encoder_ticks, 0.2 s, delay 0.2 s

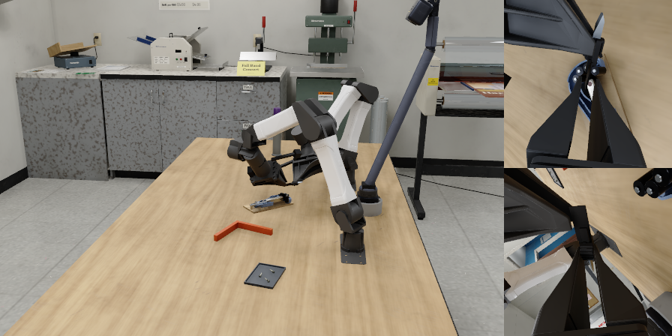R joints 41 -20 157 -14 44 -98, 248 -13 95, -4 92 -38, -29 -38 -88, 12. L joints 32 25 93 59 49 32, 285 4 94, -31 -57 -76, -8 81 -58, 14. Camera 153 1757 693, 13 -95 -30, -99 -14 0
2518,1825,3839,1884,2549,935,12,2417,2329,3107,2720,2610,2416,14

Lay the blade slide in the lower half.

2518,1825,3839,1884,2549,935,1,2418,2325,3127,2693,2603,2429,14
